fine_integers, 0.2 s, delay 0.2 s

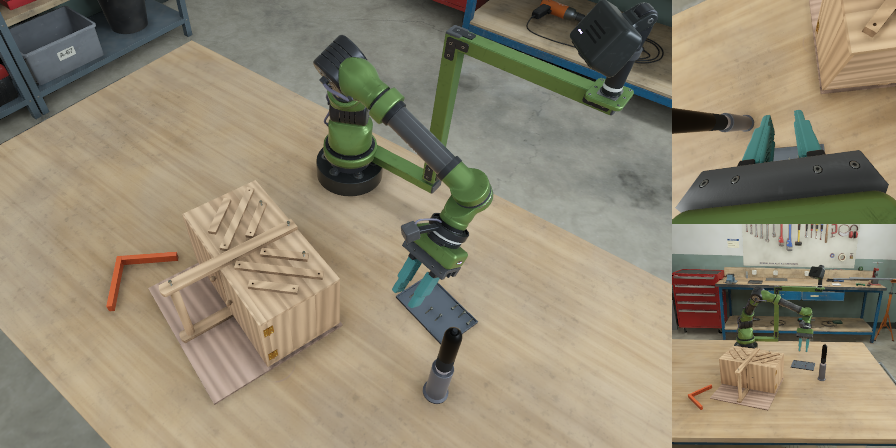R 312 377 927, 52 -11 -84, -20 -98 0, 30. Camera 813 622 1745, -50 -41 -76, -63 77 0
31233,37715,92656,29486,-2974,8561,3003

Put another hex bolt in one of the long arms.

23713,40712,87424,30757,-3082,3847,3003
